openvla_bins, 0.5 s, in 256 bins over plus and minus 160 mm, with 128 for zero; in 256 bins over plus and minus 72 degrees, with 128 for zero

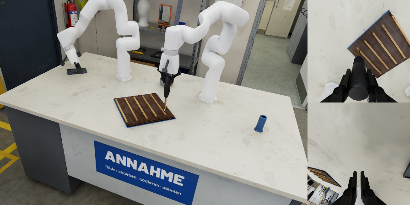R -544 -242 1699, 37 89 26, -15 -22 96, 8. L 80 -128 1289, -6 86 51, -94 -23 26, 35. Camera 805, 7 -85 -52

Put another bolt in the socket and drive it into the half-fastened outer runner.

70 93 177 151 180 161 26 131 129 128 128 130 129 0
